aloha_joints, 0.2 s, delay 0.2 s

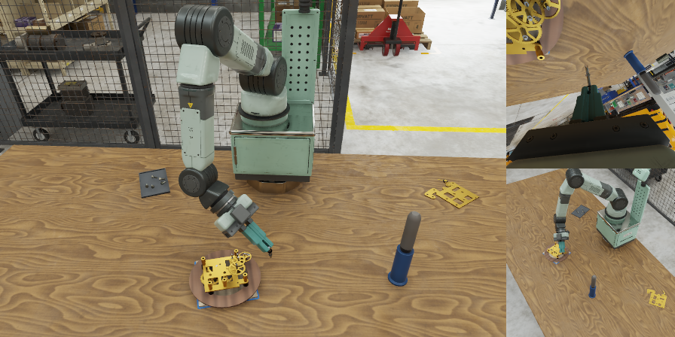R joints 19 50 1 117 -94 -50 39, 463 7 139, 32 72 -62, -74 60 31, 4. Camera 1105 63 806, -82 -10 -57, -10 99 -3
[0.326, 0.877, 0.025, 2.049, -1.641, -0.879, 0.686, 0.04]

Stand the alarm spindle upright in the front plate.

[0.470, 0.960, -0.043, 1.855, -1.897, -1.095, 0.543, 0.04]
